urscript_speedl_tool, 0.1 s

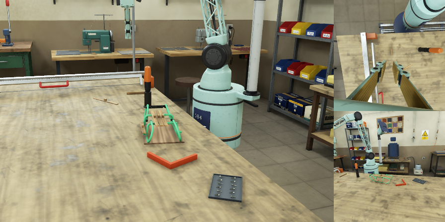R -231 181 2107, 1 100 -1, 14 -1 -99, 27. Base. Camera 547, 0 30 95, 100 -1 0

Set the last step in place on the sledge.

speedl(in_tool([0.000, 0.000, 0.015, 0.00, -0.01, -0.09]), a=5)
rq_move(216)
set_base([0.000, 0.000, 0.00])
